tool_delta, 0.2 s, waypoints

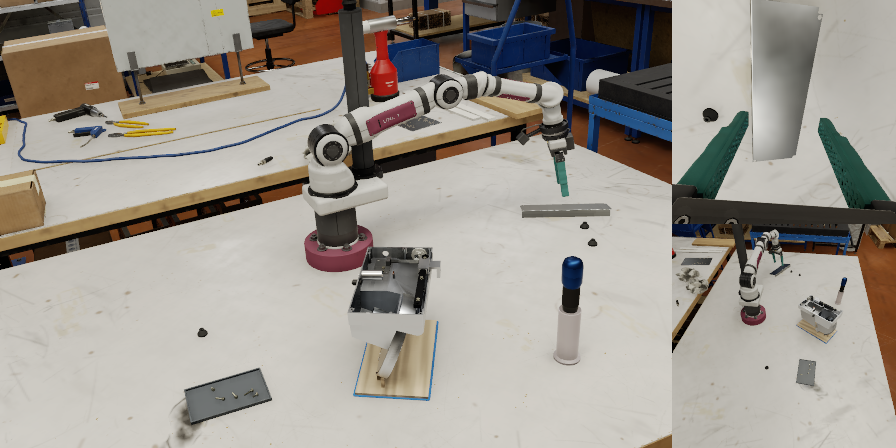R 517 749 1601, 17 98 -4, 15 1 99, 73. Camera 818, -4 45 89, 99 10 0

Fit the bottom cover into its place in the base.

R501500506500500500500
